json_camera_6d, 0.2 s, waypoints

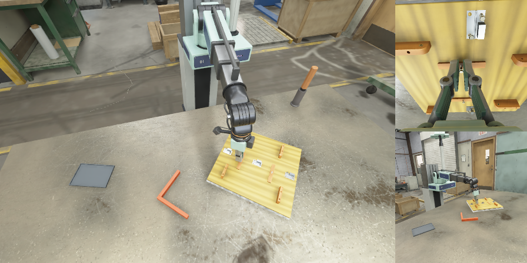R 170 103 722, 13 68 72, 45 -69 57, 6. Base. Camera 670, -1 -64 -77
{"arm": {"position": [0.170, 0.103, 0.722], "rotation": [-0.883, -0.250, 0.397, 0.450, -0.692, 0.565], "gripper": 0.006}, "base": [0.000, 0.000, 0.000]}

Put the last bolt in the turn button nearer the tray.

{"arm": {"position": [0.170, 0.104, 0.722], "rotation": [-0.883, -0.249, 0.397, 0.450, -0.692, 0.565], "gripper": 0.006}, "base": [0.000, 0.000, 0.000]}
